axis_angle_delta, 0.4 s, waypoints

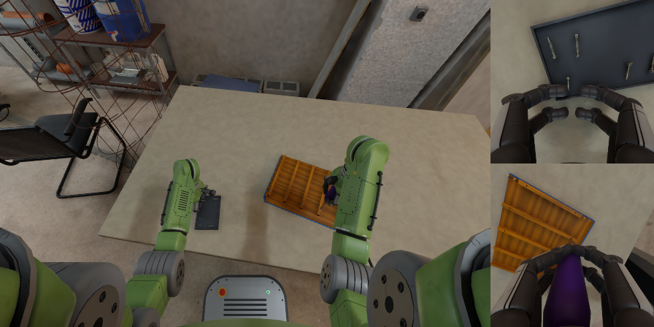R 412 -311 925, -1 0 -100, -100 -8 1, 0, tips 20 -5 143, 18 7 144, -18 12 145, -18 -19 146. L 465 205 761, 1 4 -100, -97 25 0, 12, tips 18 15 129, 18 -13 128, -18 -12 129, -18 12 129. Base. Head 0 56. Camera 104 -1 1592, 56 0 -83, 0 -100 0

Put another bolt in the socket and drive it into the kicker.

right position: 0.0 0.0 0.1; gripper: 0.0; thumb: -0.2 0.9 -0.6; index: 0.0 -2.2 -1.2; middle: 0.0 -2.4 -1.3; ring: 0.0 2.9 -1.3
left position: 0.0 0.0 -0.1; gripper: 0.4; thumb: 0.0 -0.4 0.0; index: 0.0 0.4 0.0; middle: 0.0 0.4 -0.1; ring: 0.0 -0.4 -0.1
base: 0.0 0.0 0.0
